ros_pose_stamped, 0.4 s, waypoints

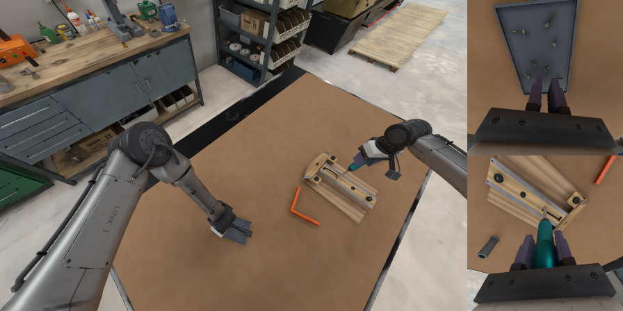R 514 -502 230, 1 0 -100, -1 100 0, 34. L 306 39 37, 0 0 -100, -83 56 0, 14. Base. Head 0 60. Camera 227 0 765, 50 0 -87, 0 -100 0
right_pose: {position: {x: 0.5140, y: -0.5022, z: 0.2296}, orientation: {x: -0.003, y: 1.000, z: 0.002, w: 0.007}}
right_gripper: {position: 0.0340}
left_pose: {position: {x: 0.3055, y: 0.0394, z: 0.0370}, orientation: {x: 0.471, y: -0.882, z: 0.000, w: 0.001}}
left_gripper: {position: 0.0138}
base: {forward: 0.0000, left: 0.0000, turn_left: 0.000}
head: {pan: 0.001, tilt: 1.046}

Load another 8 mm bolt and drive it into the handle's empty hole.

right_pose: {position: {x: 0.5133, y: -0.5025, z: 0.2578}, orientation: {x: -0.003, y: 1.000, z: 0.001, w: 0.004}}
right_gripper: {position: 0.0000}
left_pose: {position: {x: 0.3059, y: 0.0386, z: 0.0370}, orientation: {x: 0.472, y: -0.882, z: 0.000, w: 0.002}}
